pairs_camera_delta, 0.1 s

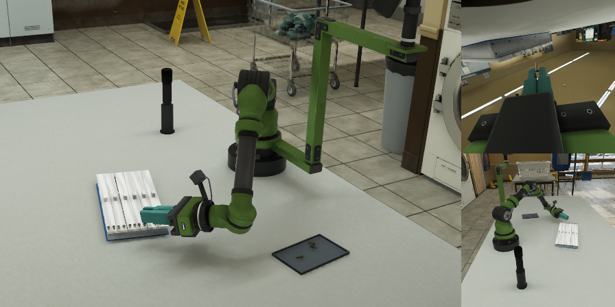R -184 137 1462, -94 1 35, -32 39 -87, 6. Camera 1538, 3 -92 -40

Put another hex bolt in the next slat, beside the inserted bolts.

position x=+0 y=+3 z=+3 rotation rx=-0.2 ry=+0.0 rz=-0.1 grip=-6
